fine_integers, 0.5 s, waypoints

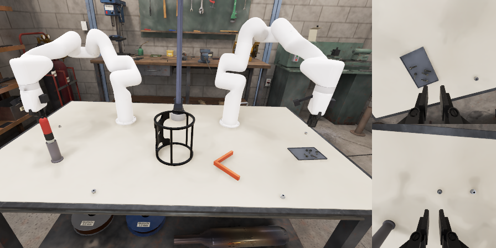R 292 -671 125, 0 1 -100, -100 -6 0, 18. L 316 663 158, 0 0 -100, -95 31 0, 22. Camera 1145 40 559, -89 1 -46, 0 100 3
29238,-67111,12484,-22889,21452,144,1775,31553,66335,15815,-18442,25433,35,2166

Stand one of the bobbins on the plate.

27364,-68125,6849,-22208,22206,62,1775,20205,73895,10911,-21579,22841,76,2166
